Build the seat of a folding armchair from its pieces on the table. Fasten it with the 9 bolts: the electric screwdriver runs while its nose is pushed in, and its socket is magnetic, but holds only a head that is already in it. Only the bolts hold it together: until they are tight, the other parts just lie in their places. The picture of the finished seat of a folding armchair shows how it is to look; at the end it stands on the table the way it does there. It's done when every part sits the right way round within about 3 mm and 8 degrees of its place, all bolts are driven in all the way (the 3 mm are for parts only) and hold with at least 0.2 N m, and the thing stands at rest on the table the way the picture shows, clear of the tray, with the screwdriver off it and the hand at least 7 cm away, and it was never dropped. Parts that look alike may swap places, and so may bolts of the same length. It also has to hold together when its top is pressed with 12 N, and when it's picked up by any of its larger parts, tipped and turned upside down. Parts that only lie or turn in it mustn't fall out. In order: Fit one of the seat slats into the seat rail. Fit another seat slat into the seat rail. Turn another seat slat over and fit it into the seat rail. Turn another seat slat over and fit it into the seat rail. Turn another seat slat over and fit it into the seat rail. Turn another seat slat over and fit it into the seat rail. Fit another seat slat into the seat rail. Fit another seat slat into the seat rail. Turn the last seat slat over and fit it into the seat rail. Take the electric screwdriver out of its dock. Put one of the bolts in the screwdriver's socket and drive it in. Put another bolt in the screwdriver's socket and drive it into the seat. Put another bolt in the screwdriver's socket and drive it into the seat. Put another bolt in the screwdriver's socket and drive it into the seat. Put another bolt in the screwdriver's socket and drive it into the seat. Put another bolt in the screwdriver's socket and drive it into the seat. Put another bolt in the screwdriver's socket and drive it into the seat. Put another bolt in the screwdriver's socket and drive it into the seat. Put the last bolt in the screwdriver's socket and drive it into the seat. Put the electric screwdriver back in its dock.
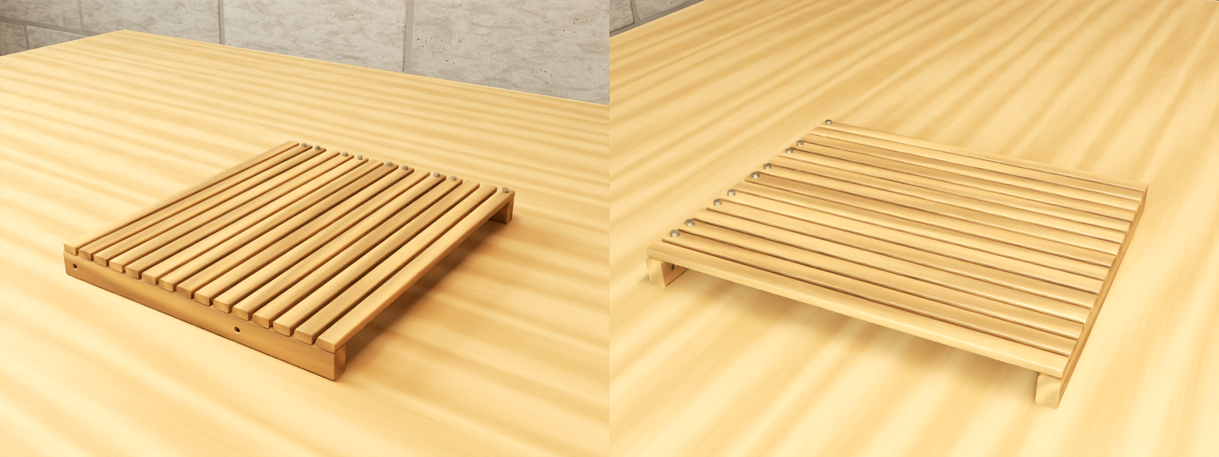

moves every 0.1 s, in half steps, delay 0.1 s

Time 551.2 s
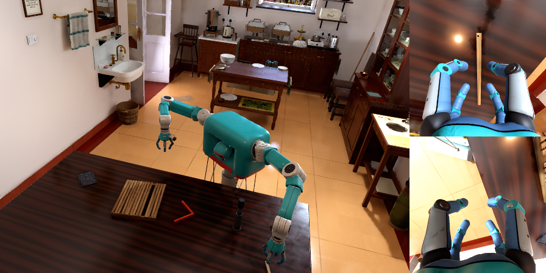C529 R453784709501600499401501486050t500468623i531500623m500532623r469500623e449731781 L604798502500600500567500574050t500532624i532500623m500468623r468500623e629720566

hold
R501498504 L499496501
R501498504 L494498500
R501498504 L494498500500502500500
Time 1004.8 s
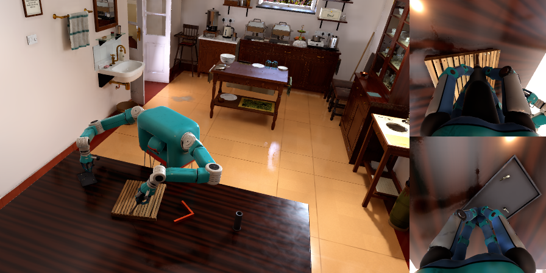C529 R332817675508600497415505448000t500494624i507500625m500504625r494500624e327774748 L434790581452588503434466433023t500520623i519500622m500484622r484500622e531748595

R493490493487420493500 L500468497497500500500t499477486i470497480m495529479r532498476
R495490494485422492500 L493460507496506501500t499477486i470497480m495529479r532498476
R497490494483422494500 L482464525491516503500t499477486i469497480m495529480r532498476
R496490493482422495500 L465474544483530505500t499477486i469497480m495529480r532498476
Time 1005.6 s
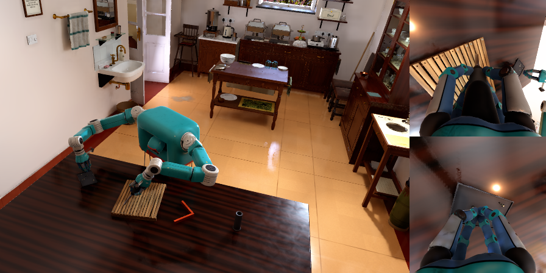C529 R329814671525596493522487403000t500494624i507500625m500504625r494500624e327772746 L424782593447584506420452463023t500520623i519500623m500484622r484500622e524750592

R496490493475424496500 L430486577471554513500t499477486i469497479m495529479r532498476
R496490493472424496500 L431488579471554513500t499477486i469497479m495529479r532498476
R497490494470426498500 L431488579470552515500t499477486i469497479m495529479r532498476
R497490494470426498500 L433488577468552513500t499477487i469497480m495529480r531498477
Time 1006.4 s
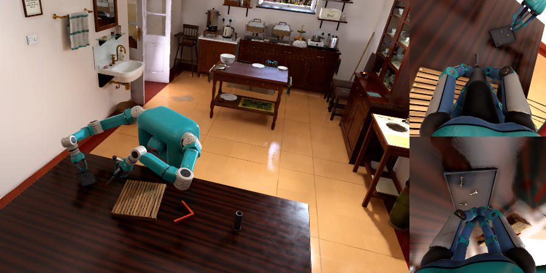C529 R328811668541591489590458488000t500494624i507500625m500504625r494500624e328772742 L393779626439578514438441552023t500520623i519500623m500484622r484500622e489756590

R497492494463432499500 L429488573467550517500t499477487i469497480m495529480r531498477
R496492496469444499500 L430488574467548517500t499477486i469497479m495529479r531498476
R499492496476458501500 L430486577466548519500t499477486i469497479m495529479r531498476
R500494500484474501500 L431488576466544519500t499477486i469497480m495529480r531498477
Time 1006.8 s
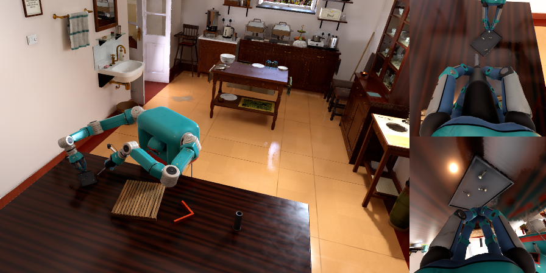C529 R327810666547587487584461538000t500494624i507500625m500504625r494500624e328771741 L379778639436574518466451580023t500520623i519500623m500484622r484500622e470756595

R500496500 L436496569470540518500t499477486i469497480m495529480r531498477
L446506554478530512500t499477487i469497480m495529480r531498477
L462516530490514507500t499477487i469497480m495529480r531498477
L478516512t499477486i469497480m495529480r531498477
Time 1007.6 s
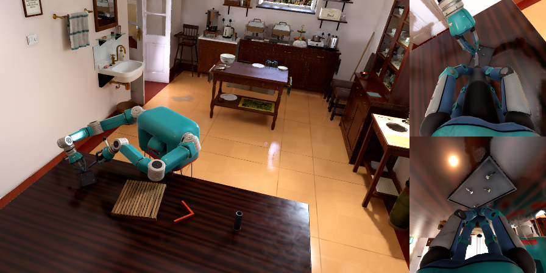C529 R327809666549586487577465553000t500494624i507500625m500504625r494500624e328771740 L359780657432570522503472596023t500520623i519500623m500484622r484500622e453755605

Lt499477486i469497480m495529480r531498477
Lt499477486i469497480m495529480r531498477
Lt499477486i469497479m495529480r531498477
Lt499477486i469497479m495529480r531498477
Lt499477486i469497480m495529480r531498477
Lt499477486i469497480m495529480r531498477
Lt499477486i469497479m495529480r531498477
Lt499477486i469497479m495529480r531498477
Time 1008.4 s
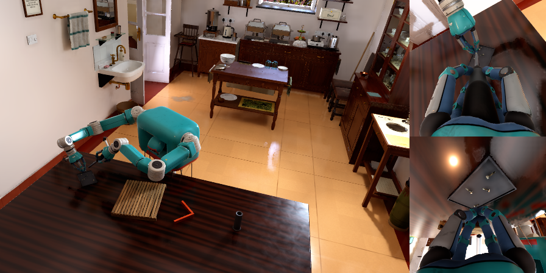C529 R327809666549586487577465553000t500494624i507500625m500504625r494500624e328771740 L359780657432570522503472596023t500520623i519500623m500484622r484500622e453755604

Lt499477486i469497479m495529480r531498477
Lt499477486i469497479m495529480r531498477
Lt499477486i469497479m495529480r531498477
Lt499477486i469497479m495529480r531498477
Lt499477486i469497479m495529480r531498477
Lt499477486i469497479m495529480r531498477
Lt499477486i469497479m495529480r531498477
Lt499477486i469497479m495529480r531498477
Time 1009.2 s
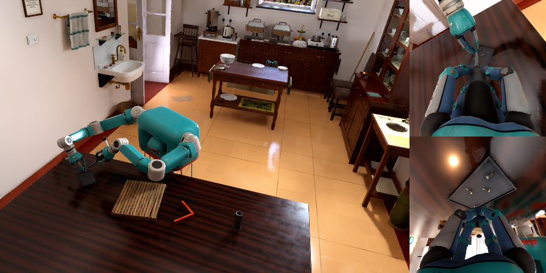C529 R327809666549586487577465553000t500494624i507500625m500504625r494500624e328771740 L359780657432570522503472596023t500520623i519500623m500484622r484500622e453755604

Lt499477486i469497479m495529480r531498477
Lt499477486i469497479m495529480r531498477
Lt499477486i469497479m495529480r531498477
Lt499477486i469497479m495529480r531498477
Lt499477486i469497479m495529480r531498477
Lt499477486i469497479m495529480r531498477
Lt499477486i469497479m495529480r531498477
Lt499477486i469497479m495529480r531498477
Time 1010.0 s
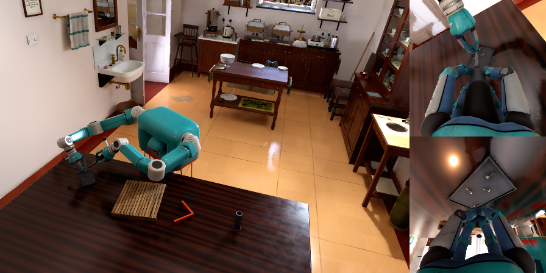C529 R327809666549586487577465553000t500494624i507500625m500504625r494500624e328771740 L359780657432570522503472596023t500520623i519500623m500484622r484500622e453755604

Lt499477486i469497479m495529480r531498477
Lt499477486i469497479m495529480r531498477
Lt499477486i469497479m495529480r531498477
Lt499477486i469497479m495529480r531498477
Lt499477486i469497479m495529480r531498477
Lt499477486i469497479m495529480r531498477
Lt499477486i469497479m495529480r531498477
Lt499477486i469497479m495529480r531498477
Lt499477486i469497479m495529480r531498477
Lt499477486i469497479m495529480r531498477
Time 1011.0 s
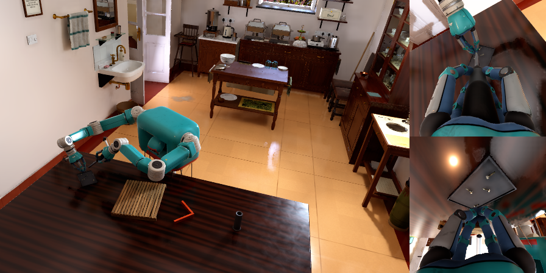C529 R327809666549586487577465553000t500494624i507500625m500504625r494500624e328771740 L359780657432570522503472596023t500520623i519500623m500484622r484500622e453755604

L503498500494506503500t499477486i469497479m495529480r531498477
L506500495483516505500t499477486i469497479m495529480r531498477
L506502492479522506500t499477486i469497479m495529480r531498478
L507500493479524506500t499477486i469497479m495529480r531498478
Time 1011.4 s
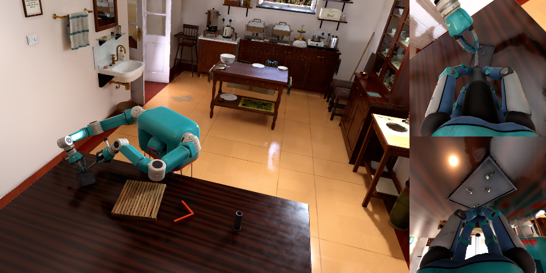C529 R327809666549586487577465553000t500494624i507500625m500504625r494500624e328771740 L360780656432570522511480597023t500520623i519500623m500484622r484500622e454755604

L504500496483518505500t499477486i469497479m495529480r531498478
L503498497491510503500t499477486i469497479m495529480r531498477
Lt499477486i469497479m495529480r531498477
Lt499477486i469497479m495529480r531498477
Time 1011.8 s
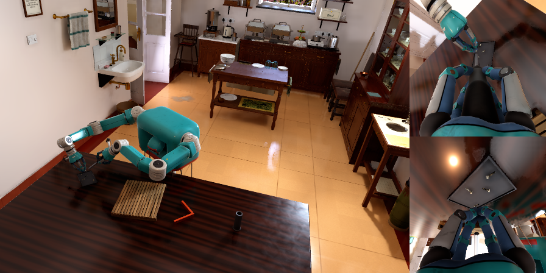C529 R327809666549586487577465553000t500494624i507500625m500504625r494500624e328771740 L360781655433570523522490597023t500520623i519500623m500484622r484500622e455754603

Lt499477486i469497479m495529480r531498478
Lt499477486i469497479m495529480r531498478
Lt499477486i469497479m495529480r531498478
Lt499477486i469497479m495529480r531498478
Lt499477486i469497479m495529480r531498477
Lt499477486i469497479m495529480r531498477
Lt499477486i469497479m495529480r531498478
Lt499477486i469497479m495529480r531498478
Lt499477486i469497479m495529480r531498478
Lt499477486i469497479m495529480r531498478
Lt499477486i469497479m495529480r531498478
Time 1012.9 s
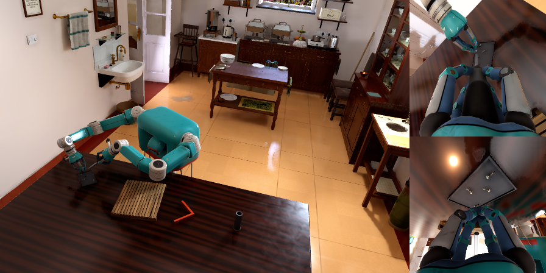C529 R327809666549586487577465553000t500494624i507500625m500504625r494500624e328771740 L360781655433570523522490597023t500520623i519500623m500484622r484500622e455754603

Lt499477486i469497479m495529480r531498478
Lt499477486i469497479m495529480r531498478
Lt499477486i469497479m495529480r531498478
Lt499477486i469497479m495529480r531498478
Lt499477486i469497479m495529480r531498478
Lt499477486i469497479m495529480r531498478
Lt499477486i469497479m495529480r531498478
Lt499477486i469497479m495529480r531498478
Lt499477486i469497479m495529480r531498478
Lt499477486i469497479m495529480r531498478
Lt499477486i469497479m495529480r531498478
Lt499477486i469497479m495529480r531498478
Lt499477486i469497479m495529480r531498478
Lt499477486i469497479m495529480r531498478
Lt499477486i469497479m495529480r531498478
Lt499477486i469497479m495529480r531498478
Lt499477486i469497479m495529480r531498478
Lt499477486i469497479m495529480r531498478
Lt499477486i469497479m495529480r531498478
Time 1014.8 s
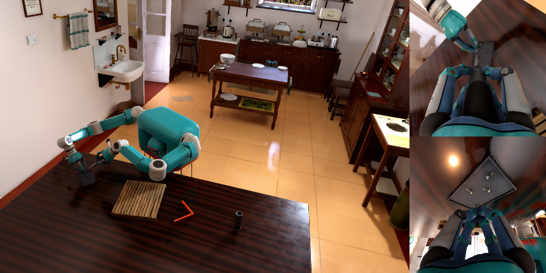C529 R327809666549586487577465553000t500494624i507500625m500504625r494500624e328771740 L360781655433570523522490597023t500520623i519500623m500484622r484500622e455754603

Lt499477486i469497479m495529480r531498478
Lt499477486i469497479m495529480r531498478
Lt499477486i469497479m495529481r531498478
Lt499477486i469497479m495529481r531498478
Lt499477486i469497479m495529480r531498478
Lt499477486i469497479m495529480r531498478
Lt499477486i469497479m495529480r531498478
Lt499477486i469497479m495529480r531498478
L493500507t499477486i469497479m495529480r531498478
L481508512499500501500t499477486i469497479m495529480r531498478
L474514513497502503500t499477486i469497479m495529480r531498478
L476516512t499477486i469498479m495529480r531498478
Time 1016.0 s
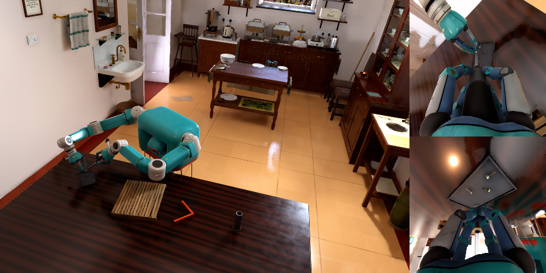C529 R327809666549586487577465553000t500494624i507500625m500504625r494500624e328771740 L358782656433570523522490597023t500520623i519500623m500484622r484500622e453754604

L486510508t499477486i469498479m495529480r531498478
L497502506499500499500t499477486i469498479m495529480r531498478
L501496501t499477486i469498479m495529480r531498478
Lt499477486i469498479m495529480r531498478
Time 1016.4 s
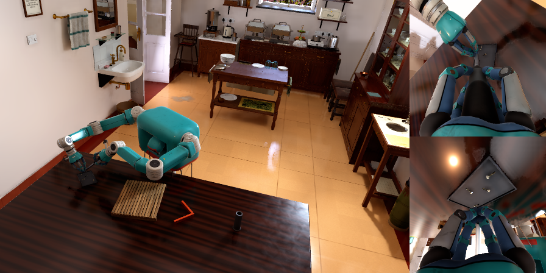C529 R327809666549586487577465553000t500494624i507500625m500504625r494500624e328771740 L354786658433570523523491597023t500520623i519500623m500484622r484500622e450756607

Lt499477486i469498479m495529480r531498478
Lt499477486i469498479m495529480r531498478
Lt499477486i469498479m495529480r531498478
Lt499477486i469498479m495529480r531498478
Lt499477486i469498479m495529480r531498478
Lt499477486i469498479m495529480r531498478
Lt499477486i469498479m495529480r531498478
Lt499477486i469498479m495529480r531498478
Lt499477486i469498479m495529480r531498478
Lt499477486i469498479m495529480r530498478
Lt499477486i469498479m495529480r530498478
Lt499477486i469498479m495529480r530498478
Lt499477486i469498479m495529480r530498478
Lt499477486i469498479m495529480r530498478
Lt499477486i469498479m495529480r530498478
Lt499477486i469498479m495529480r530498478
Lt499477486i469498479m495529480r530498478
Lt499477486i469498479m495529480r530498478
Lt499477486i469498479m495529480r530498478
Lt499477486i469498479m495529480r530498478
L501496501t499477486i469498479m495529480r530498478
L500498503t499477486i469498479m495529480r530498478
L499500501t499477486i469498479m495529480r530498478
L499498501t499477486i469498479m495529480r530498478
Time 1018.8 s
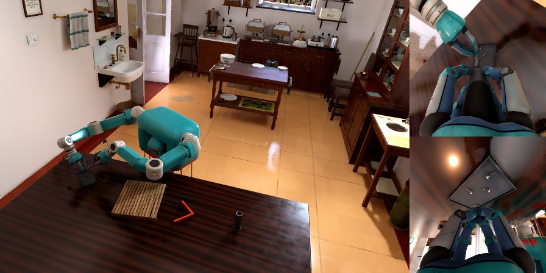C529 R327809666549586487577465553000t500494624i507500625m500504625r494500624e328771740 L354786658433571522523491597023t500520623i519500623m500484622r484500622e450756607

Lt499477486i469498479m495529480r530498478
L500496503t499477486i469498478m495529480r530498478
Lt499477486i469498478m495529480r530498478
Lt499477486i469498479m495529480r530498478
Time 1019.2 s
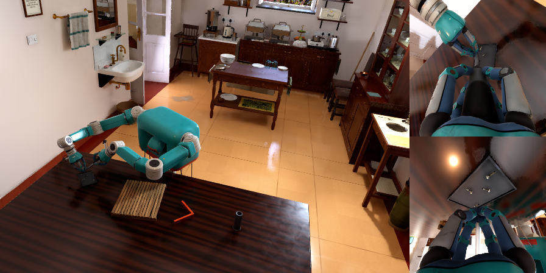C529 R327809666549586487577465553000t500494624i507500625m500504625r494500624e328771740 L354786658433571522523491597023t500520623i519500622m500484622r484500622e450756607

Lt499477486i469498479m495529480r530498478
Lt499477486i469498479m495529480r530498478
Lt499477486i469498478m495529480r530498478
Lt499477486i469498478m495529480r530498478
L501496501t499477486i469498479m495529480r530498478
Lt499477486i469498479m495529480r530498479
Lt499477486i469498479m495529480r530498479
Lt499477486i469498478m495529480r530498478
Lt499477486i469498478m495529480r530498478
L500496500t499477486i469498479m495529480r530498479
Lt499477486i469498479m495529480r530498479
L501496499t499477486i469498479m495529480r530498479
L503496500t499477486i469498479m495529480r530498479
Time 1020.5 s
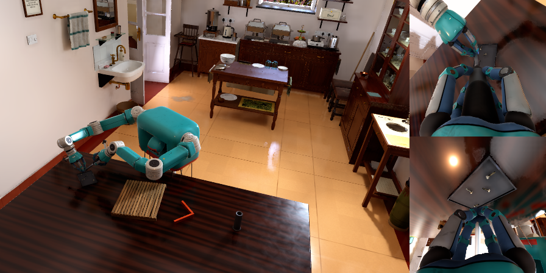C529 R327809666549586487577465553000t500494624i507500625m500504625r494500624e328771740 L353786658433571522523491597023t500520623i519500622m500484622r484500622e450756607

L503498503t499477486i469498479m495529480r530498479
Lt499477486i469498479m495529480r530498479
L501496504t499477486i469498479m495529480r530498479
Lt499477486i469498479m495529480r530498479
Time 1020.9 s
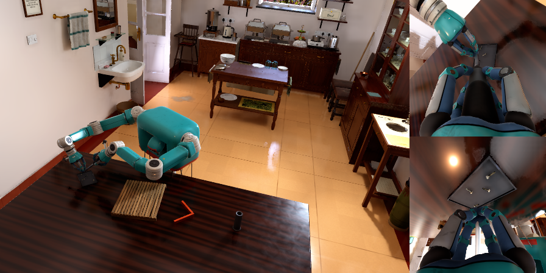C529 R327809666549586487577465553000t500494624i507500625m500504625r494500624e328771740 L353786658433571522523491597023t500520623i519500622m500484622r484500622e450756607

Lt499477486i469498479m495529480r530498479
L500496500t499477486i469498479m495529480r530498479
Lt499477486i469498479m495529480r530498479
Lt499477486i469498479m495529480r530498479
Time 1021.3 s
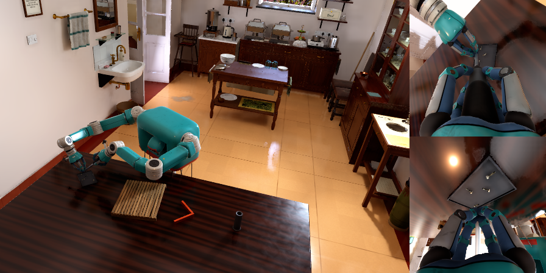C529 R327809666549586487577465553000t500494624i507500625m500504625r494500624e328771740 L353786658433571522523491597023t500520623i519500622m500484622r484500622e449756608

L503496500t499477486i469498479m495529480r530498479
L504496502t499477486i469498479m495529480r530498479
Lt499477486i469498479m495529480r530498479
Lt499477486i469498479m495529480r530498479
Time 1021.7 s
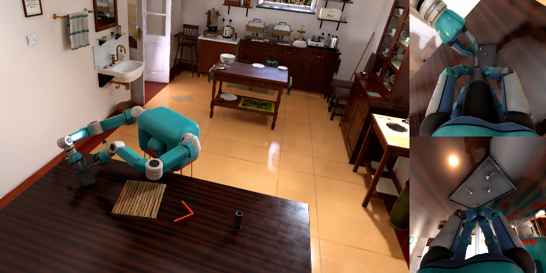C529 R327809666549586487577465553000t500494624i507500625m500504625r494500624e328771740 L353786658433571522523491597023t500520623i519500622m500484622r484500622e450756607

L501496501t499477486i469498479m495529480r530498479
Lt499477486i469498479m495529480r530498479
L500498503t499477486i469498479m495529480r530498479
Lt499477486i469498479m495529480r530498479
Lt499477486i469498479m495529480r530498479
Lt499477486i469498479m495529480r530498479
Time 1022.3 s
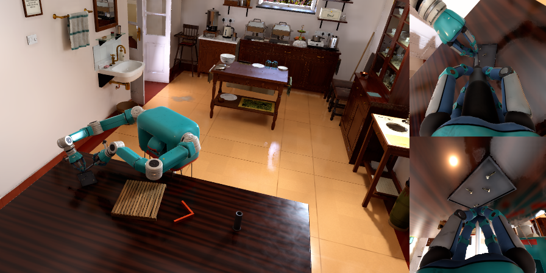C529 R327809666549586487577465553000t500494624i507500625m500504625r494500624e328771740 L353787658433571522523491597023t500520623i519500622m500484622r484500622e449756608

Lt499477486i469498479m495529480r530498479
Lt499477486i469498479m495529480r530498479
Lt499477486i469498479m495529480r530498479
Lt499477486i469498479m495529480r530498479
Lt499477486i469498479m495529480r530498479
Lt499477486i469498479m495529480r530498479
Rt500512493i483500489m500483490r516500490 Lt499477486i469498479m495529480r530498479
Rt500510494i485500491m500486492r514500492 Lt499477486i469498479m495529480r530498479
R500498503t500509495i487500492m500487493r512500493 Lt499477486i469498479m495529480r530498479
R496502504t500508496i488500494m500489494r511500494 Lt499477486i469498479m495529480r530498479
R489510505t500508496i489500494m500489495r510500495 Lt499477486i469498479m495529480r530498479
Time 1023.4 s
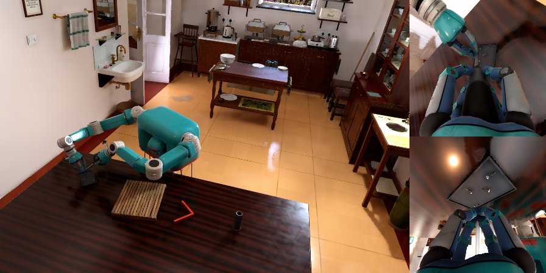C529 R327809666549586487577465553000t500494624i507500625m500504625r494500624e328771740 L353787658433571522523491597023t500520623i519500622m500484622r484500622e449756608

R484516507t500507496m500490495 Lt499477486i469498479m495529480r530498479
R480520508i489500494m500490495r509500495 Lt499477486i469498479m495529480r530498479
R479522509i490500495m500491495 L501496501t499477486i469498479m495529480r530498479
R481518507t500507497 Lt499477486i469498479m495529480r530498479
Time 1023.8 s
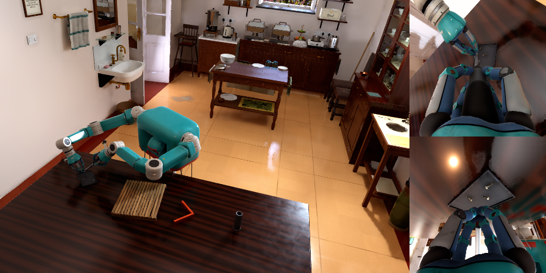C529 R323813667549586487577465553000t500493624i508500625m500504625r494500624e328772740 L353787658433571522523491597023t500520623i519500622m500484622r484500622e449756608

R490508504 Lt499477486i469498479m495529480r530498479
Rr508500496 Lt499477486i469498479m495529480r530498479
Lt499477486i469498479m495529480r530498479
Rm500491496 Lt499477486i469498479m495529480r530498479
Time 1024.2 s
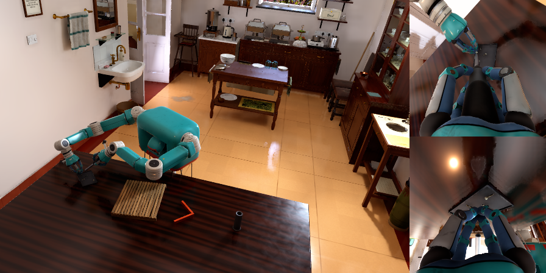C529 R320816668549586487577465553000t500493625i508500625m500505625r494500624e329773739 L353787658433571522523491597023t500520623i519500622m500484622r484500622e449756608

Rt500506497i491500496m500493495 Lt499477486i469498479m495529480r530498479
Rr507500496 Lt499477486i469498479m495529480r530498479
Lt499477486i469498479m495529480r530498479
Lt499477486i469498479m495529480r530498479
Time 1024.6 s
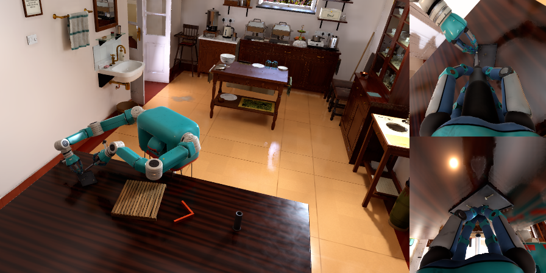C529 R320816668548586487577465553000t500493625i508500625m500505625r494500624e329772739 L353787658433571522523491597023t500520623i519500622m500484622r484500622e449756608

Ri490500495m500491497r508500496 Lt499477486i469498479m495529480r530498479
Rt500507496 Lt499477486i469498479m495529480r530498479
Rm500491496 Lt499477486i469498479m495529480r530498479
Rt500506497i491500495m500493495 Lt499477486i469498479m495529480r530498479
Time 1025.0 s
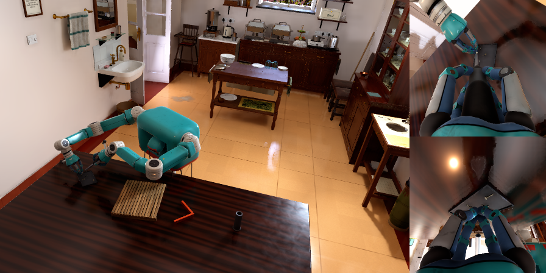C529 R320816668548586487577465553000t500493625i508500625m500505626r493500624e329772739 L353787658433571522523491597023t500520623i519500622m500484622r484500622e449756608

Rt500507497i490500495m500491496 Lt499477486i469498479m495529480r530498479
Lt499477486i469498479m495529480r530498479
Rt500506497i491500495m500493495 Lt499477486i469498479m495529480r530498479
Ri491500496m500493495r507500497 Lt499477486i469498479m495529480r530498479
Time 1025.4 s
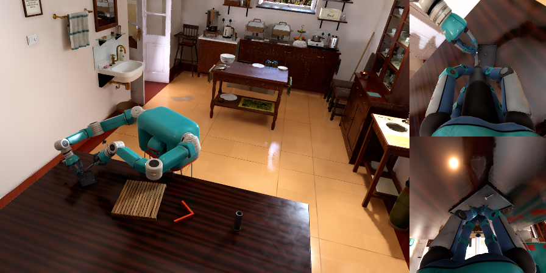C529 R320816668548586487577465553000t500493625i508500625m500505626r493500624e329772739 L353787658433571522523491597023t500520623i519500622m500484622r484500622e449756608

Rt500507496i490500495m500491496r508500496 Lt499477486i469498479m495529480r530498479
Rt500506497i491500496m500493496 Lt499477486i469498479m495529480r530498479
Ri491500495 Lt499477486i469498479m495529480r530498479
Rt500507497i490500495m500491497 Lt499477486i469498479m495529480r530498479
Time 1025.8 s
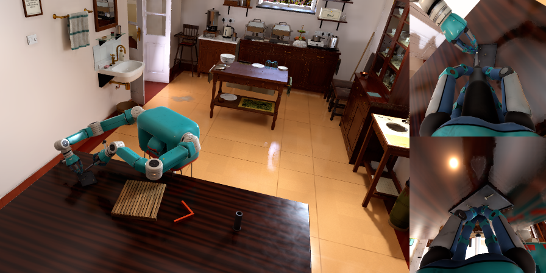C529 R320816668548586487577465553000t500494625i508500625m500505625r493500625e329772739 L353787658433571522523491597023t500520623i519500622m500484622r484500622e449756608

Rt500506497i491500495m500493496 Lt499477486i469498479m495529480r530498479
Rt500507496i490500495m500490496 Lt499477486i469498479m495529480r530498479
Lt499477486i469498479m495529480r530498479
Lt499477486i469498479m495529480r530498479
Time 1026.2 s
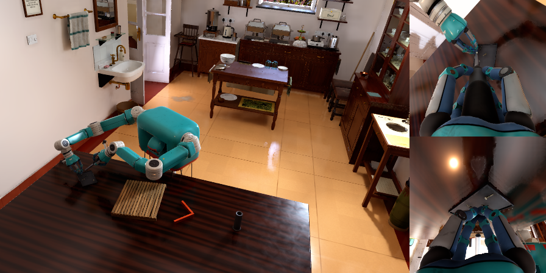C529 R320816668548586487577465553000t500493625i508500625m500505625r493500625e329772739 L353787658433571522523491597023t500520623i519500622m500484622r484500622e449756608

Lt499477486i469498479m495529480r530498479
Lt499477486i469498479m495529480r530498479
Lt499477486i469498479m495529480r530498479
Lt499477486i469498479m495529480r530498479
Lt499477486i469498479m495529480r530498479
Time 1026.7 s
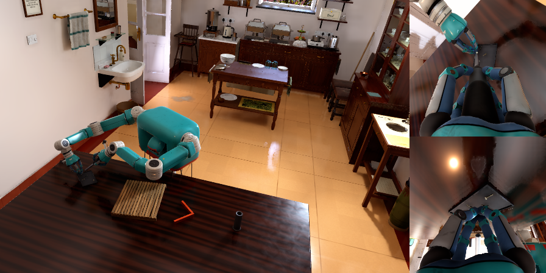C529 R320816668548586487577465553000t500493624i508500625m500505626r493500625e329772739 L353787658433571522523491597023t500520623i519500622m500484622r484500622e449756608

Lt499477486i469498479m495529480r530498479
Lt499477486i469498479m495529480r530498479
Lt499477486i469498479m495529480r530498479
Rt500508495i488500493m500488494r511500494 Lt499477486i469498479m495529480r530498479
Rt500512493i482500489m500483490r516500490 Lt499477486i469498479m495529480r530498479
Rt500515492i479500487m500479487r520500488 Lt499477486i469498479m495529480r530498479
Rt500514492i479500487r520500487 Lt499477486i469498479m495529480r530498479
Lt499477486i469498479m495529480r530498479
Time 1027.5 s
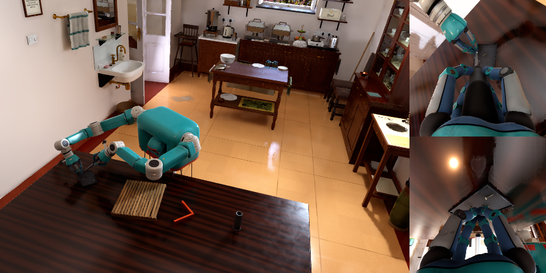C529 R320816668548586487577465553000t500494624i507500625m500504626r494500624e329772739 L353787658433571522523491597023t500520623i519500622m500484622r484500622e449756608

Rm500479487 Lt499477486i469498479m495529480r530498479
Lt499477486i469498479m495529480r530498479
Lt499477486i469498479m495529480r530498479
Lt499477486i469498479m495529480r530498479
R504496502 L503494500t499477486i469498479m495529480r530498479
R513484499 L513484496t499477486i469498479m495529480r530498479
R521470494 L526472492499502501500t499477486i469498479m495529480r530498479
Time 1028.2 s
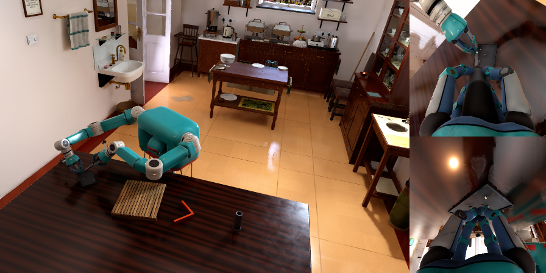C529 R321816668548586487577465553000t500494624i507500625m500504626r494500624e329773739 L353787658433571522523491597023t500520623i519500622m500484622r484500622e449756608

R529464492 L534468490t499477486i469498479m495529480r530498479
R527466494 L534470490t499477486i469498479m495529480r530498479
R517478498 L521480494t499477485i469498478m495529479r530498479
Lt499477485i469498478m495529479r530498479
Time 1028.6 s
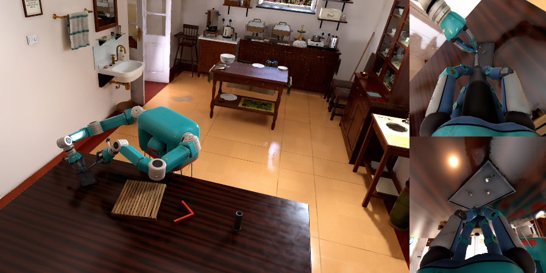C529 R326809666548586487577465553000t500494624i507500625m500504626r494500624e328772740 L360781656433570523524492597023t500520623i519500622m500484622r484500622e454753604

L501496501t499477486i469498478m495529480r530498479
Lt499477486i469498478m495529480r530498479
Lt499477486i469498478m495529480r530498479
Lt499477486i469498478m495529480r530498479
Lt499477486i469498478m495529480r530498479
Lt499477486i469498478m495529480r530498479
Lt499477486i469498478m495529480r530498479
Lt499477486i469498478m494529480r530498479
Lt499477486i469498478m494529480r530498479
Lt499477486i469498478m494529480r530498479
Lt499477486i469498478m494529480r530498479
Lt499477486i469498478m494529480r530498479
Lt499477486i469498478m494529480r530498479
Lt499477486i469498478m494529480r530498479
Lt499477486i469498478m494529480r530498479
Lt499477486i469498478m494529480r530498479
Lt499477486i469498478m494529480r530498479
Lt499477486i469498478m494529480r530498479
Lt499477486i469498478m494529480r530498479
Lt499477486i469498478m494529480r530498479
Lt499477486i469498478m494529480r530498479
Lt499477486i469498478m494529480r530498479
Lt499477486i469498478m494529480r530498479
Lt499477486i469498478m494529480r530498479
Lt499477486i469498478m494529480r530498479
Lt499477486i469498478m494529480r530498479
Lt499477486i469498478m494529480r530498479
Lt499477486i469498478m494529480r530498479
Lt499477486i469498478m494529480r530498479
Lt499477486i469498478m494529480r530498479
Lt499477486i469498478m494529480r530498479
Lt499477486i469498478m494529480r530498479
Lt499477486i469498478m494529480r530498479
Lt499477486i469498478m494529480r530498479
Lt499477486i469498478m494529480r530498479
Lt499477486i469498478m494529480r530498479
Lt499477486i469498478m494529480r530498479
Lt499477486i469498478m494529480r530498479
Lt499477486i469498478m494529480r530498479
Lt499477486i469498478m494529480r530498479
Lt499477486i469498478m494529480r530498479
R508502500501500510500 L507492490499500496500t499477486i469498478m494529480r530498479
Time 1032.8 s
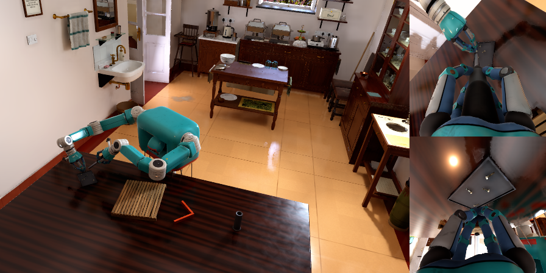C529 R326809666549586487577465553000t500494624i507500625m500504626r494500624e328771740 L360781656433570523524492597023t500520622i519500622m500484622r484500622e455753603

R518510499506500524500 L516490474497500491500t499477486i469498478m494529480r530498479
R526518498510500537500 L525486451495500486500t499477486i469498478m494529480r530498479
R530520497511500544500 L532482434494500479500t499477486i468498478m494529480r530498479
R530522497511500544500 L536480422494500476500t499477486i468498478m494529480r530498479
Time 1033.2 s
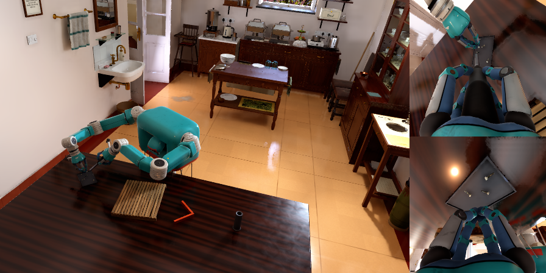C529 R329812666534594491582476552000t500494624i507500625m500504626r494500624e328772741 L363780650437575521523492597023t500520622i519500622m500484622r484500622e457750601

R528522498511500544500 L539480419494500473500t499477486i468498478m494529480r530498479
R521520499509500533500 L541480418494498473500t499477486i468498478m494529480r530498479
R511518500507500519500 L539480416492498474500t499477486i468498478m494529480r530498479
R504518502503500509500 L539480416491500473500t499477486i468498478m494529480r530498479
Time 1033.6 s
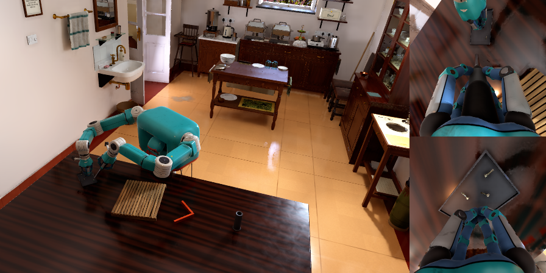C529 R334817665504600498586497551000t500494624i507500625m500504626r494500624e328771738 L371777632453587517521492597023t500520622i519500622m500484622r484500622e463744598

R504518502 L539480416492500471500t499477486i468498478m494529480r530498479
R503512503 L539478416492498471500t499477486i468498478m494529480r530498479
L541476415492498474500t499477486i468498478m494529480r530498479
L541476415492500474500t499477486i468498478m494529479r530499479
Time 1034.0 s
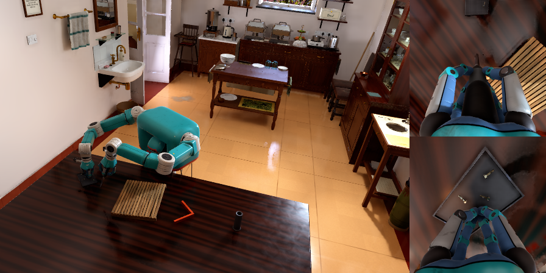C529 R334821665501600499586500551000t500494624i507500625m500504626r494500624e329773738 L380773613472595512519493598023t500520622i519500622m500484622r484500622e465738597

L541480415491500473500t499477486i468499478m494529479r530499479
L538478420491500473500t499477486i468499478m494529480r530499479
L536476425491498476500t499477486i468499478m494529480r530499479
L530478439492498480500t499477486i468499478m494529480r530499479
